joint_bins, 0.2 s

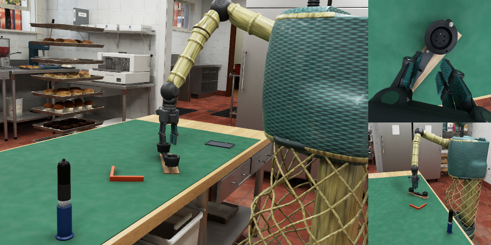R joints 116 -5 37 104 -62 -34 105, 615 124 101, -1 0 -100, -41 -91 0, 40. Torso joints 730. Base. Camera -456 1397 523, 60 -78 -20, -78 -62 5

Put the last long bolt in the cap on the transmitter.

125 154 139 132 140 109 85 91 128 128 128 128
